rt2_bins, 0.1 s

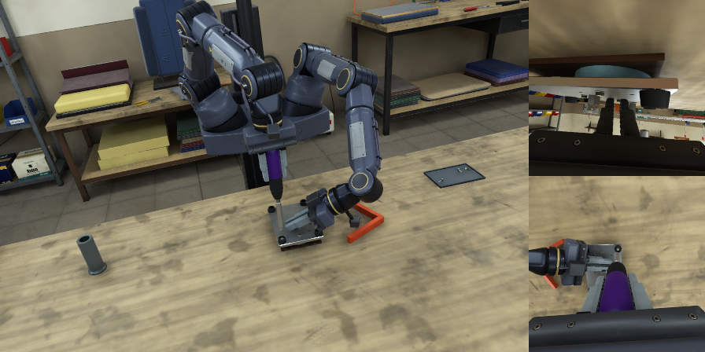R 610 -92 228, 1 0 -100, 0 -100 0, 32. L 577 -58 43, -30 -81 -50, 94 -34 -1, 8. Base. Camera 1398 -246 688, -85 14 -50, 23 97 -12

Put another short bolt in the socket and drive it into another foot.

0 121 134 139 128 128 128 255 129 131 133 128 128 128 234 128 128 128
